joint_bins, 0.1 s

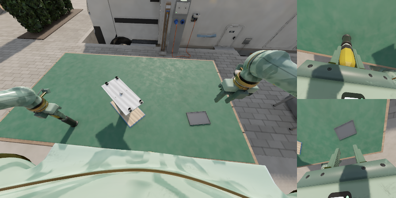R joints 60 65 -59 115 116 -117 85, 403 -325 271, 1 0 -100, 1 -100 0, 41. L joints 44 91 -78 100 100 -62 28, 295 545 137, 1 1 -100, 0 -100 -1, 33. Torso joints 413. Base. Head 5 57. Camera 112 7 677, 54 5 -84, 9 -100 0

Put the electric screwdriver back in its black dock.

128 128 128 128 128 128 128 94 128 128 128 127 129 128 126 138 128 128 128 128 128 128
